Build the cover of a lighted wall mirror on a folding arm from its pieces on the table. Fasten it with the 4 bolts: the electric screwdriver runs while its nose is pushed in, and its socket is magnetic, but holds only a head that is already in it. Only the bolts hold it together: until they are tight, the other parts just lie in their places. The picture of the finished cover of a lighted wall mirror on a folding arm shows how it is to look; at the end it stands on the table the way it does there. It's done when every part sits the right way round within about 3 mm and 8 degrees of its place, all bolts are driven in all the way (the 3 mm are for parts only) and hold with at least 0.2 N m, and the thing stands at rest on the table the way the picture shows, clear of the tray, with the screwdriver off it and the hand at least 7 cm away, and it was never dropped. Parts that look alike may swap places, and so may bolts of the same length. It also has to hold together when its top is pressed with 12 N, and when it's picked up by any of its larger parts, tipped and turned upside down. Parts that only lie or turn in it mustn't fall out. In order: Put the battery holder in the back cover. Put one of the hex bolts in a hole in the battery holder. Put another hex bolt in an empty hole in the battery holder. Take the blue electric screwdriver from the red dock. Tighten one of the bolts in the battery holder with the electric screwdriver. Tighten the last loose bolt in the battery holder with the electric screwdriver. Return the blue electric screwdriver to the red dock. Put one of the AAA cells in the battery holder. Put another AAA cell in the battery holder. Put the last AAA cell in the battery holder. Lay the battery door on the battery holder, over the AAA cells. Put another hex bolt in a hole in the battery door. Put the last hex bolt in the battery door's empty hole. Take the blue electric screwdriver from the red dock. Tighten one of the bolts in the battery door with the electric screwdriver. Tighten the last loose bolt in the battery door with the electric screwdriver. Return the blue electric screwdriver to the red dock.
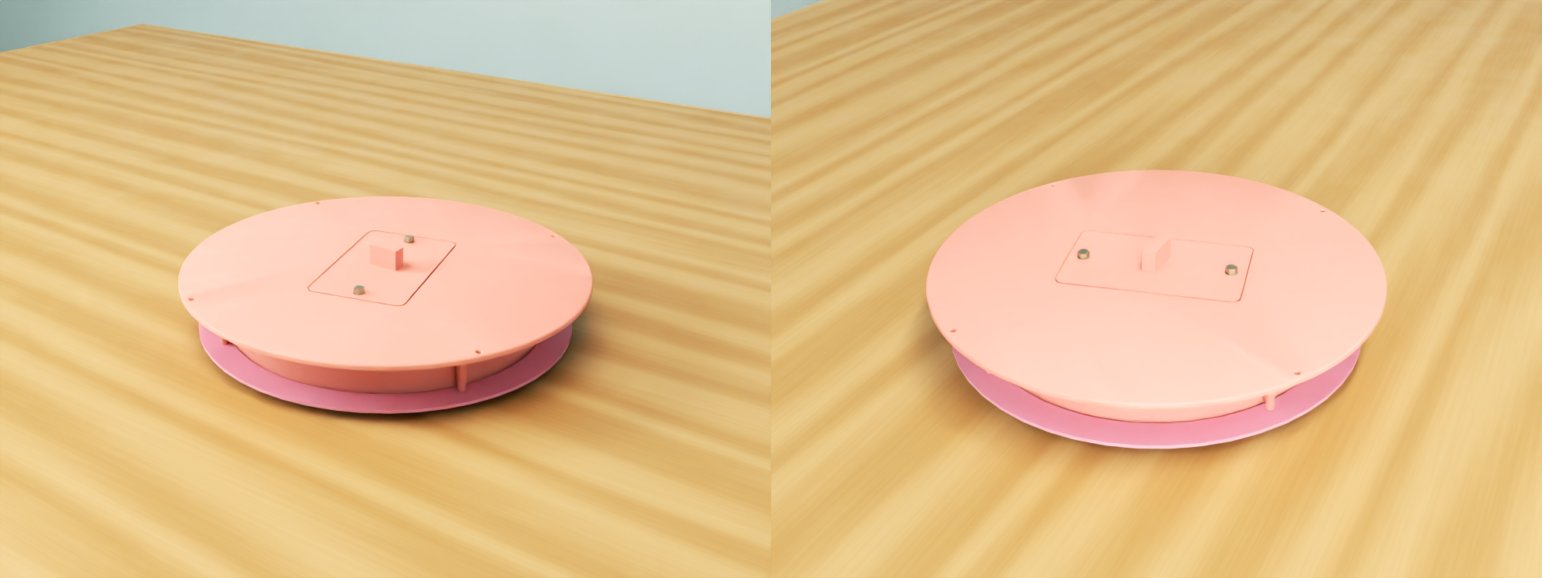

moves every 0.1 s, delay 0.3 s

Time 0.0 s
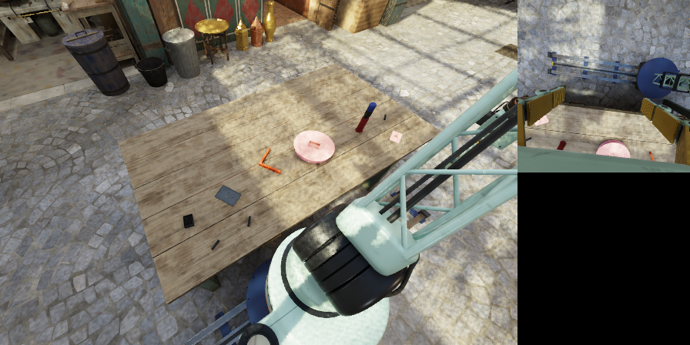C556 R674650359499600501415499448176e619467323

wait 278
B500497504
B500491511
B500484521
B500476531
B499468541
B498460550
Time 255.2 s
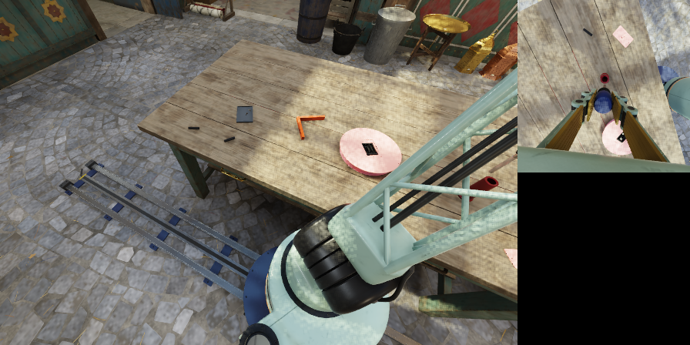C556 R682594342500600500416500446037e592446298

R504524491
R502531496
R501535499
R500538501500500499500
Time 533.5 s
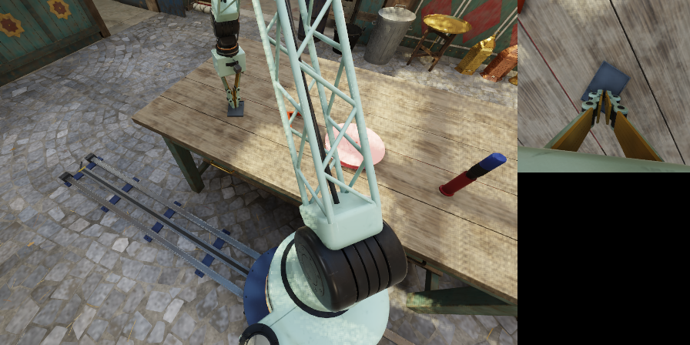C556 R466659460500600501409500458006e495489384

R520486488500496500500
R528482484500495500500
R536482480499494500500
R541483477499492500500
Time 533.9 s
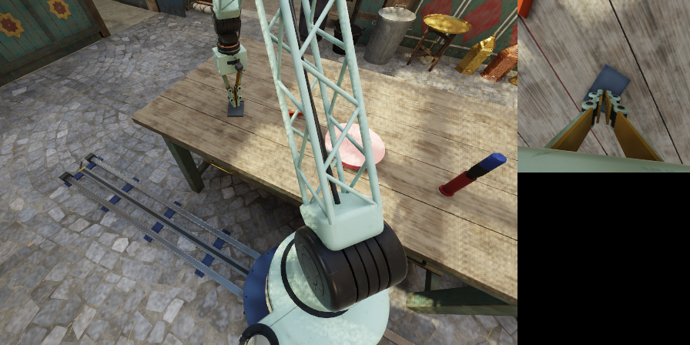C556 R470655458500600501410500456006e498484381

R543484476499492499500
R543485476499492499500
R543488478499492499500
R545490478498492499500
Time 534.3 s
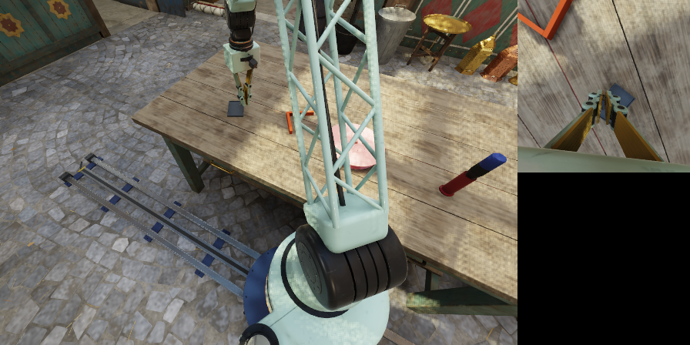C556 R485648450498600501415499447006e508474373

R544490478498492498500
R545491477499492498500
R544491475499492498500
R545493475499492499500
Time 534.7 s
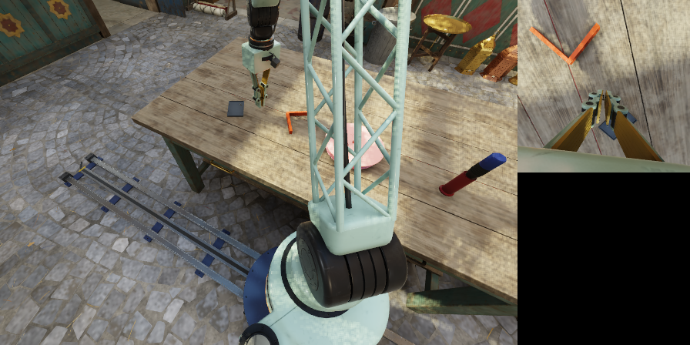C556 R503643441498600501422499438006e520466366

R544494475498492499500
R545496475498492498500
R545497475499492498500
R545498475499492498500
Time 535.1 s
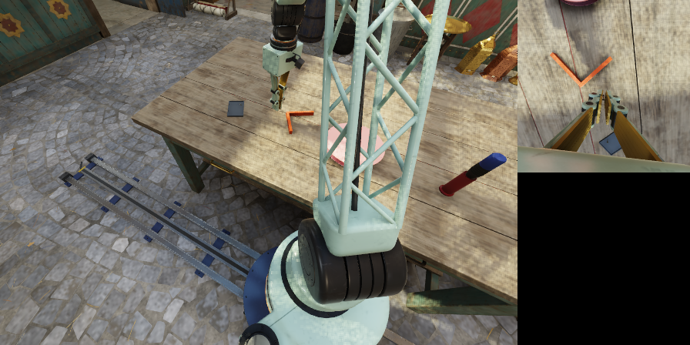C556 R522640431497600502430499429006e530460358

R546499475499492498500
R545501476499492498500
R546503476499492498500
R545505477498492498500
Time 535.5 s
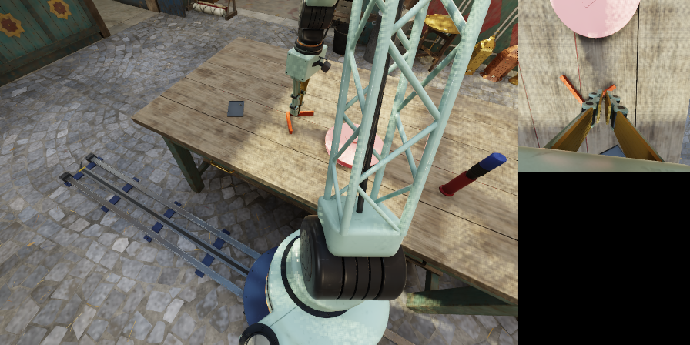C556 R540639420497600501439499421006e541456352

R545506476498492498500
R543507476499492498500
R542508476499493498500
R538507479499493498500
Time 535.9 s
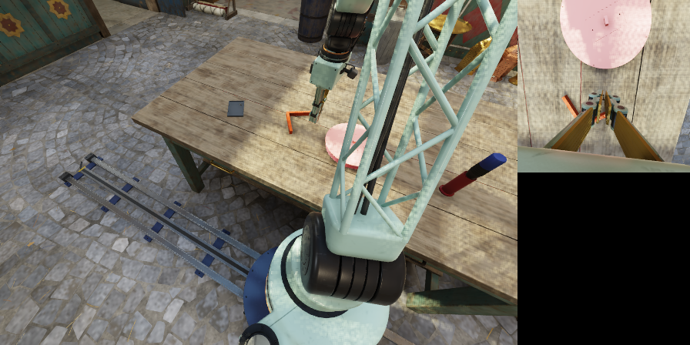C556 R559640410497600500449499414006e551455348

R532507483499494498500
R523507488499496498500
R515505492499498498500
R509503496499499498500
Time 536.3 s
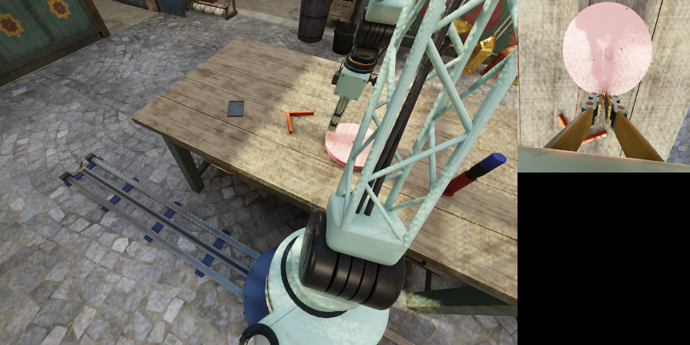C556 R577643401496600500459499409006e561455346

R504501499499499498500
R501501500
hold
R500500500500500499500
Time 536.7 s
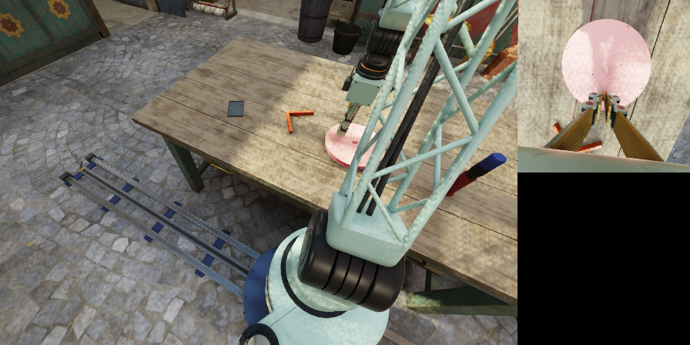C556 R581644398497600500461499408006e564456346

hold
hold
hold
hold
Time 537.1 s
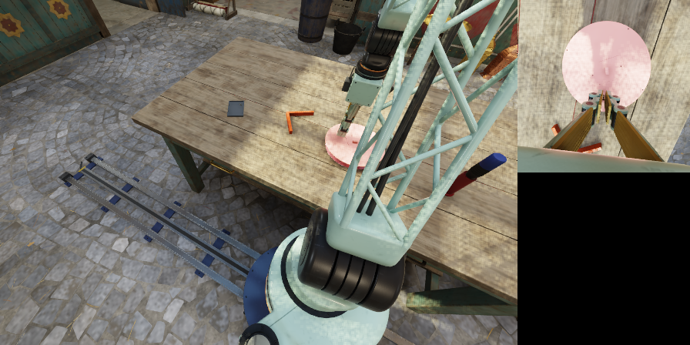C556 R581644398499600500461499408006e563456346

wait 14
R500502500
R500504500
R500507501
R500509501
R500510501
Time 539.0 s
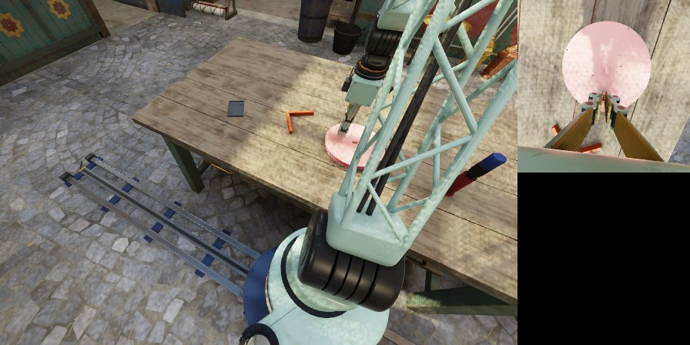C556 R581645398499600500461499408006e563456347

R500509500
R500507500
R500504500
R500502500
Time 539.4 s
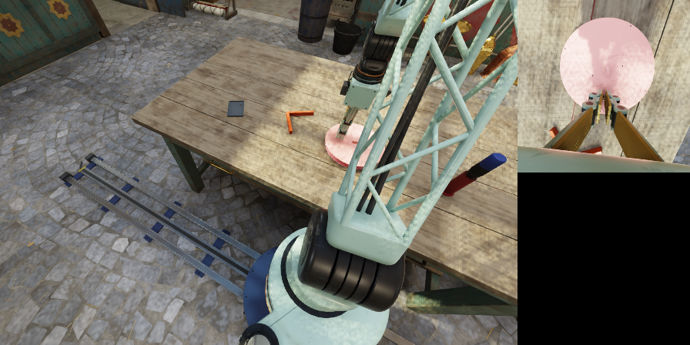C556 R581649399499600499461499408006e565458351

hold
hold
hold
hold
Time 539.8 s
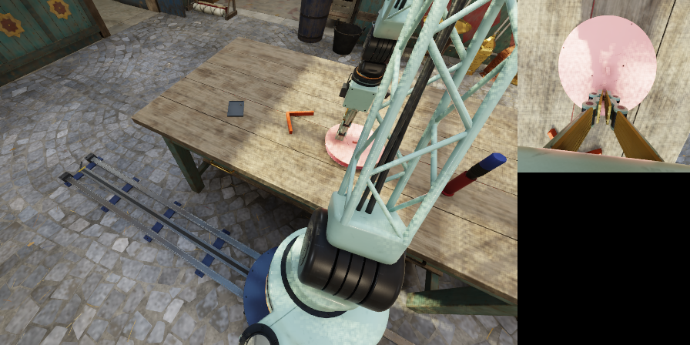C556 R581650399499600500461499408006e565459352

hold
R500500499500500500506
hold
R500500500
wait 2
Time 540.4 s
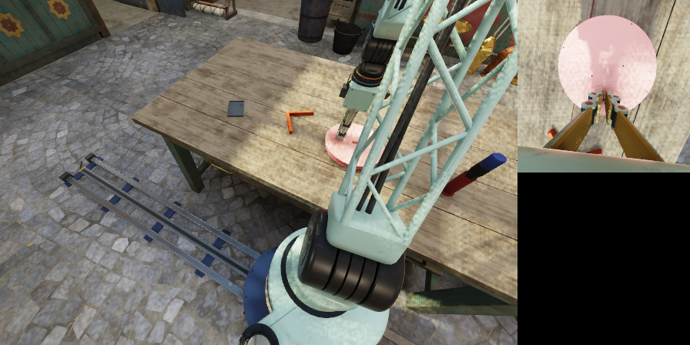C556 R581650398499600500461499408012e565459352

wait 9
R500499500
R500497500
R500495500500501500500
R499494500500503500500
R499494501500507500500
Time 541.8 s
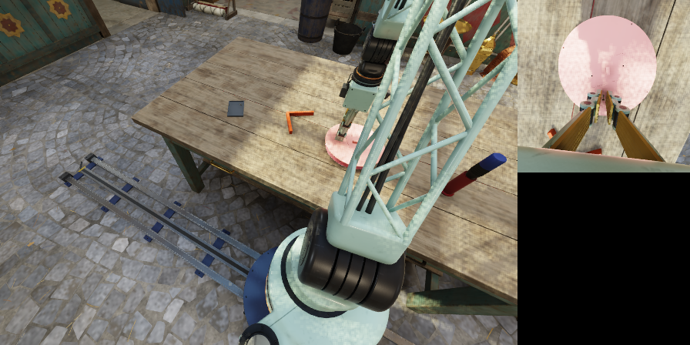C556 R581650398499600500461499408013e565459351

R500493501500511500505
R501492500500517500500
R500492499500521500503
R499493500500525500500
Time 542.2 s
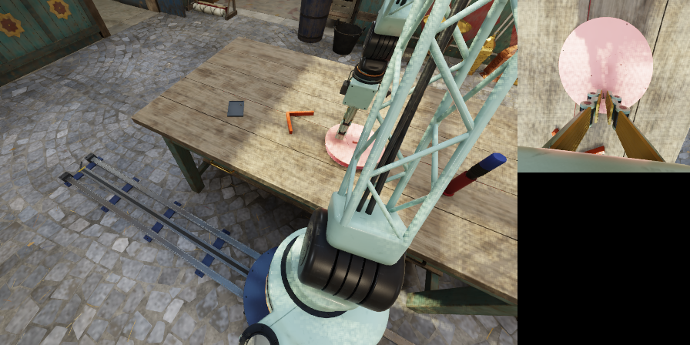C556 R581647399499600500453499412013e564457349

R499494501500527500500
R500494501500528500500
R500494501500528500500
R499494500500528501505
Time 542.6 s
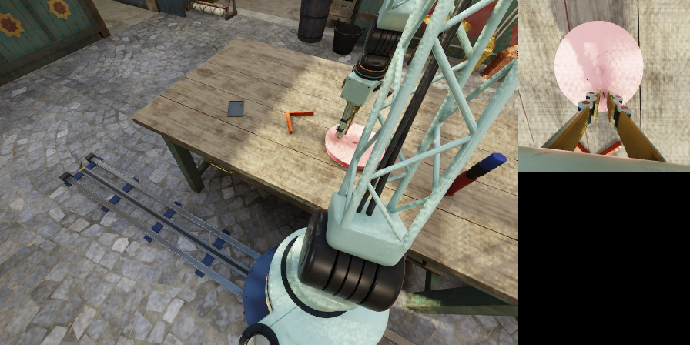C556 R581644399499600501422500438018e563455346

R499494500500529501504
R499494500500529500500
R498494501500528500500
R497494501500528500500
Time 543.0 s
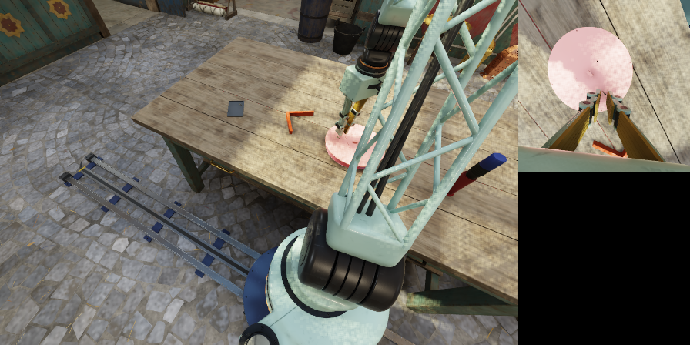C556 R581641399499600501405499470023e562454344

R498495501500528500503
R497496501499529500500
R497497501500528500504
R497499502500528500500
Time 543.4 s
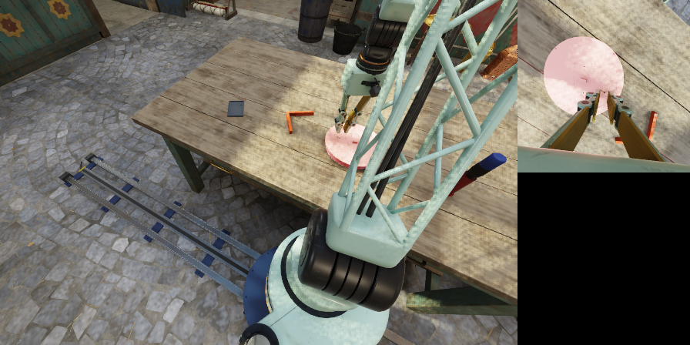C556 R580639399500600501401500511020e561453342

R497500502500528501500
R497502503500529501500
R497504502500528500503
R497505501500528500500
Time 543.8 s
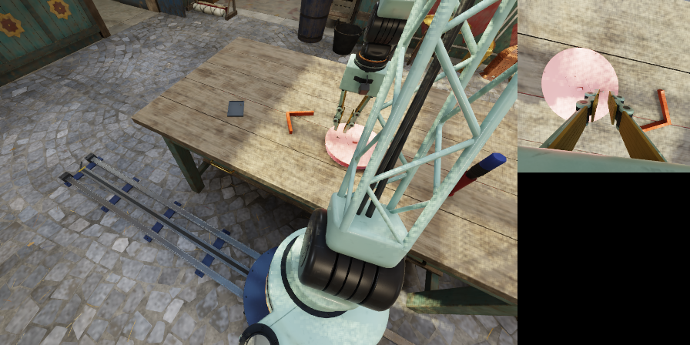C556 R578638400501600501414500550024e560453342

R498506501500528500500
R498506500500529500500
R498506501500529500500
R498505501500528500500
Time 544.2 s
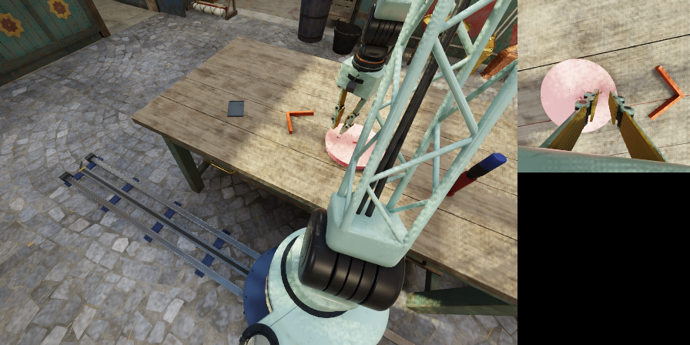C556 R577640401501600500441501581027e560454344

R499505501501528500504
R499506500501528500500
R499506500500528500500
R499506500500528500497
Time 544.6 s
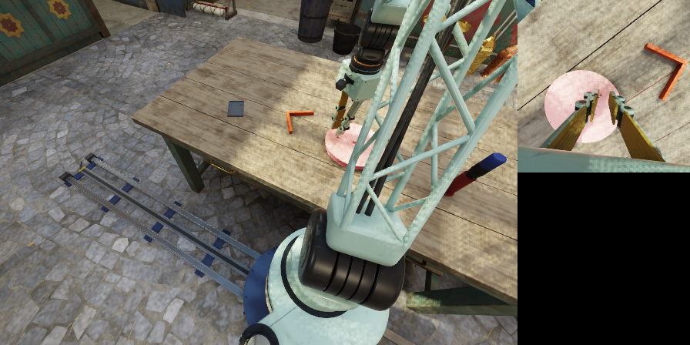C556 R577643401502600499479501598030e560455346

R499506500500526500500
R499505499500522500500
R500505500500517500500
R500503500500512500500
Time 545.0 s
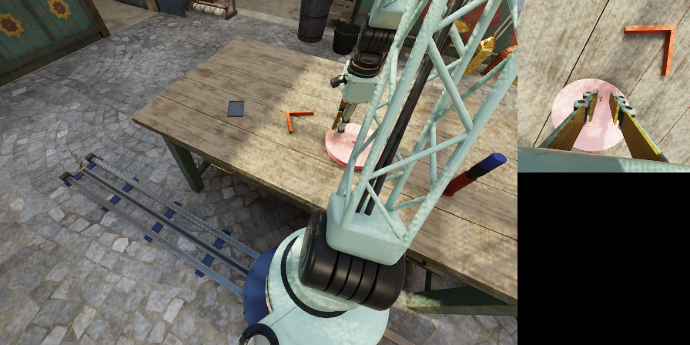C556 R576645401502600499519501598027e561456349

R500501500501508500500
hold
hold
hold
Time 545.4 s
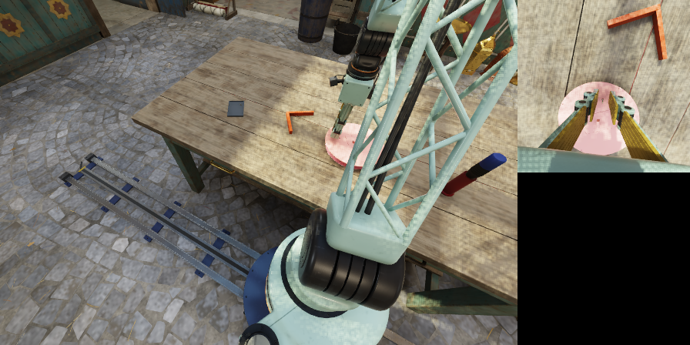C556 R576647401502600499538501592028e561457350

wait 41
R500500500500500500503
R500501500
R500501500500499500493
R500501499500498500500
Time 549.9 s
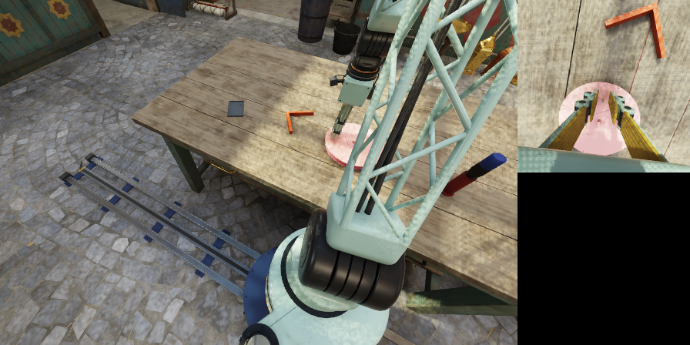C556 R576646401502600499539500592028e561457349

R500501499500497500484
R499502500500497500500
R499502500500497500497
R500503500500497500500
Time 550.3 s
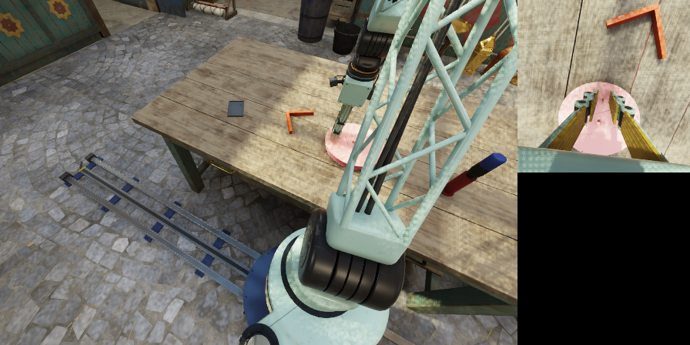C556 R576647401502600499536500593014e561457350

R500504500
R500506500500499500500
R500505499
R500505500
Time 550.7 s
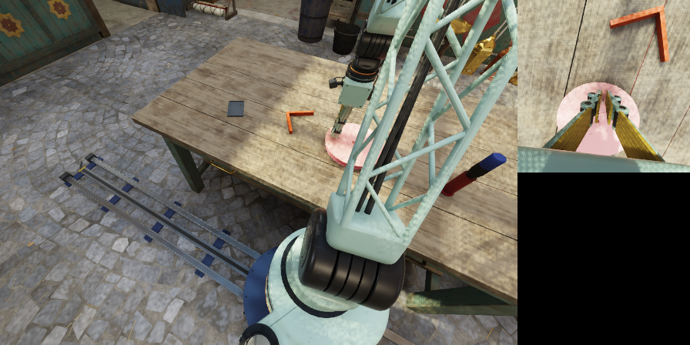C556 R576648401502600499533500594011e561458351

hold
hold
R500500500
hold
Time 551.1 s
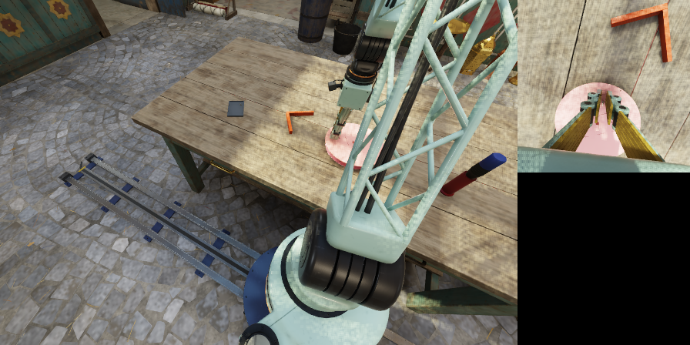C556 R576650401502600499532500595011e562459352

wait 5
R500500500500500500489
hold
hold
hold
hold
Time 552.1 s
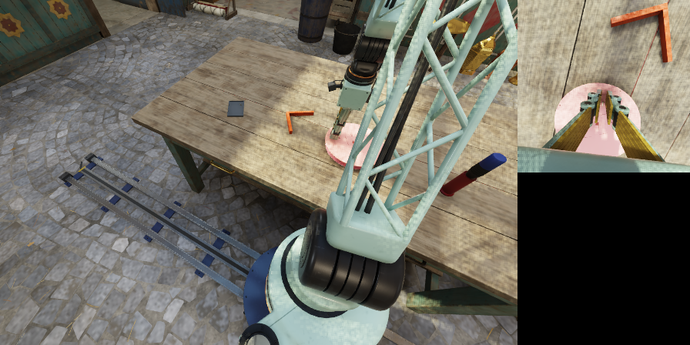C556 R576650401502600499532500595011e562459353

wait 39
R500499500
R500497500
R500494500500499501500
R501492500501498503500
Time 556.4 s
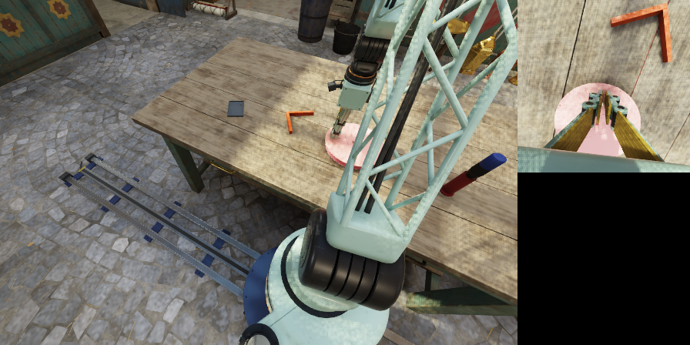C556 R576650401502600499532500595006e562459352

R503491500501496507500
R506491501502494510500
R507492501503492512500
R508494501504491514500
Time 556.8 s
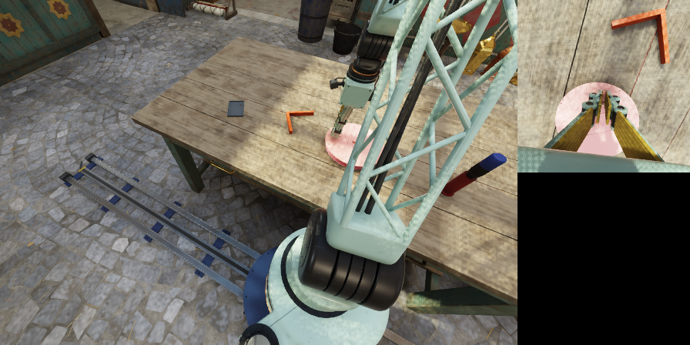C556 R577647401496600500528501596006e563457349

R509495502504491516500
R510496503503490518500
R511497503502487521500
R512498503502485524500
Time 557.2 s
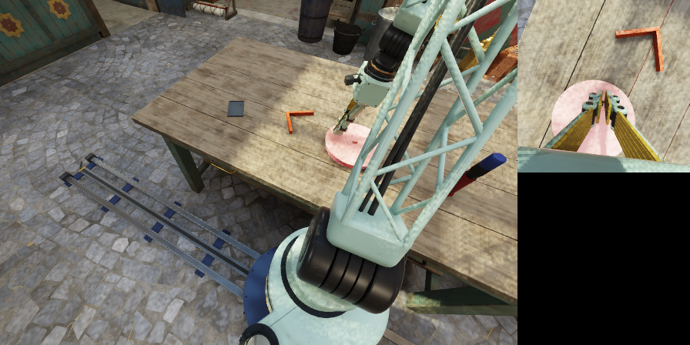C556 R579644402479598503517501598006e574458347

R514498503501485526500
R514499503500485526500
R514501502498485526500
R513502502496485525500
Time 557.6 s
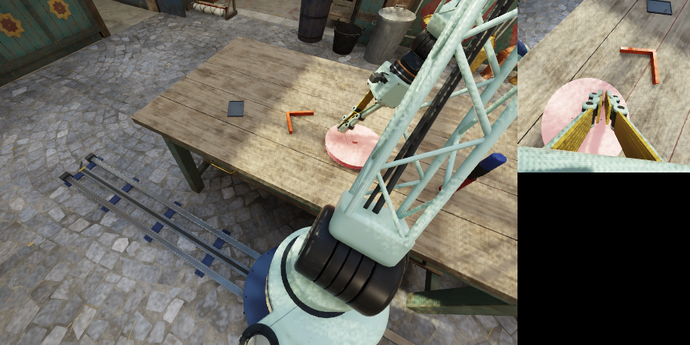C556 R584642403451587498497500600006e593468353

R514502501495485524500
R513503500494486523500
R513504500493486523500
R513504500492486523500
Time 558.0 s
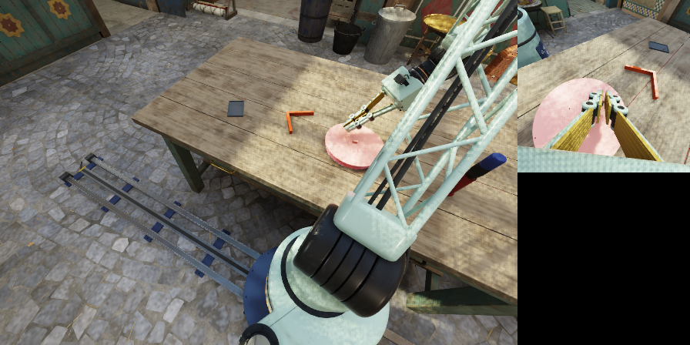C556 R590642404427566482476500597006e612489366

R512505501491486521500
R510506501490487519500
R507507501491489516500
R506507500493492513500
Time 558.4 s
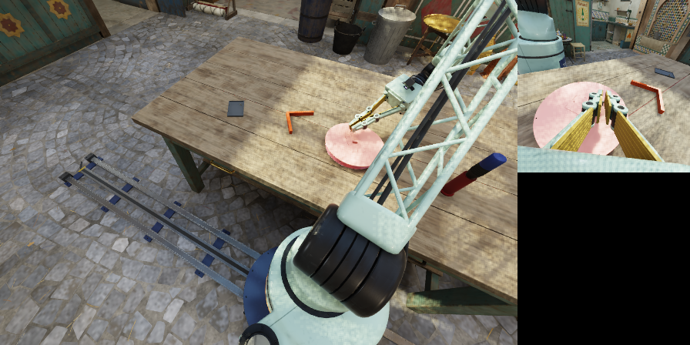C556 R596643404417538459455500590006e623515381

R503506499495495508500
R502505499497497504500
R501503499
hold
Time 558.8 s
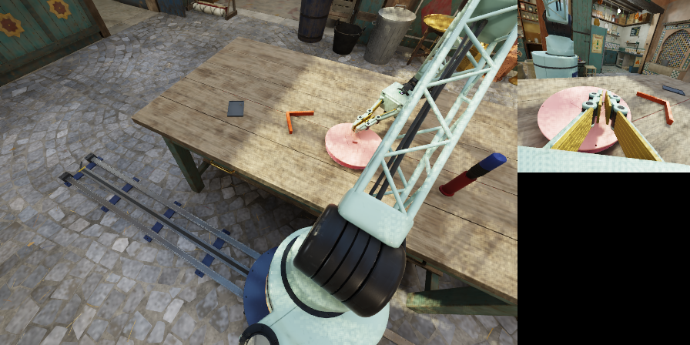C556 R599645405417522449447500585006e626534390

R500501500
hold
hold
hold
hold
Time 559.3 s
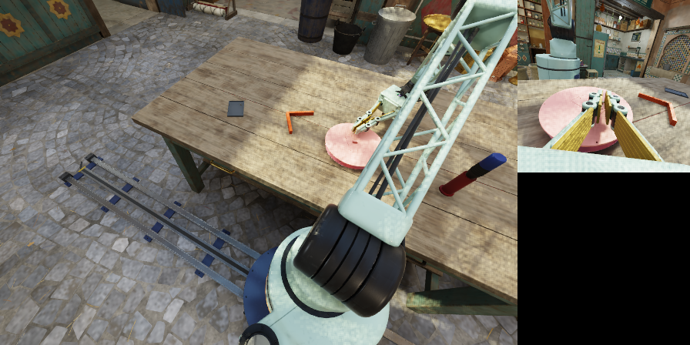C556 R599646405418521447446500584006e626536391

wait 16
R500502500499500500500
R499503500
R499505501
R499506501
R500506500
R500504499
